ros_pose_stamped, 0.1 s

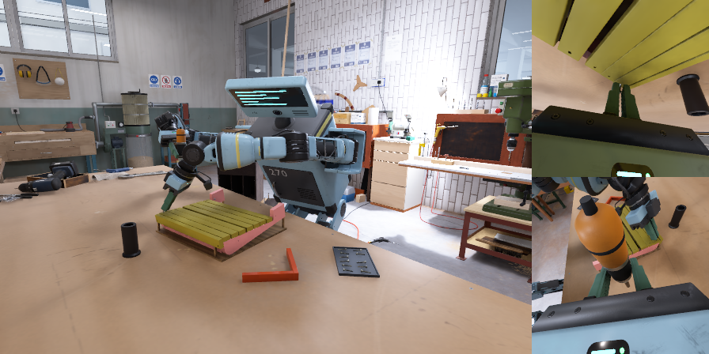R 507 -236 986, 25 78 -57, 95 -30 1, 35. L 680 -110 845, 27 -44 -86, 87 49 2, 6. Base. Camera 1240 719 1153, -78 -59 -22, -60 80 0
right_pose: {position: {x: 0.5069, y: -0.2360, z: 0.9860}, orientation: {x: -0.714, y: -0.526, z: -0.374, w: 0.271}}
right_gripper: {position: 0.0348}
left_pose: {position: {x: 0.6799, y: -0.1097, z: 0.8449}, orientation: {x: 0.487, y: 0.831, z: -0.128, w: 0.236}}
left_gripper: {position: 0.0061}
base: {forward: 0.0000, left: 0.0000, turn_left: 0.000}

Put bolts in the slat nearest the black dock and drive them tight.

right_pose: {position: {x: 0.5067, y: -0.2360, z: 0.9869}, orientation: {x: -0.713, y: -0.526, z: -0.375, w: 0.272}}
right_gripper: {position: 0.0000}
left_pose: {position: {x: 0.6812, y: -0.1090, z: 0.8419}, orientation: {x: 0.487, y: 0.831, z: -0.128, w: 0.237}}
left_gripper: {position: 0.0004}
